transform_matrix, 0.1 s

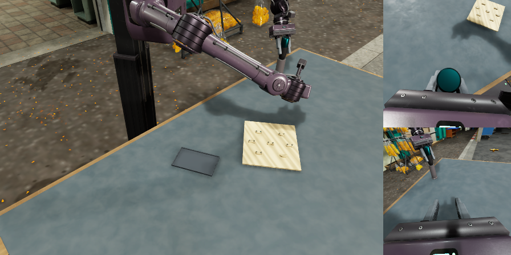R 633 -144 161, 9 87 -48, 99 -10 0, 40. L 577 204 145, 28 -51 -81, -88 -48 0, 35. Base. Camera 550 -1186 772, -23 74 -64, 96 29 -1
right matrix: 0.049 0.995 0.092 0.633 0.480 -0.105 0.871 -0.144 0.876 0.002 -0.483 0.161; gripper: 0.040
left matrix: 0.390 -0.877 0.281 0.577 -0.714 -0.481 -0.509 0.204 0.581 -0.002 -0.814 0.145; gripper: 0.035
base: 0.000 0.000 0.000

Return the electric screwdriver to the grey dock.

right matrix: 0.049 0.995 0.092 0.633 0.480 -0.104 0.871 -0.144 0.876 0.002 -0.482 0.161
left matrix: 0.393 -0.877 0.277 0.576 -0.716 -0.480 -0.507 0.204 0.577 0.001 -0.816 0.144; gripper: 0.064
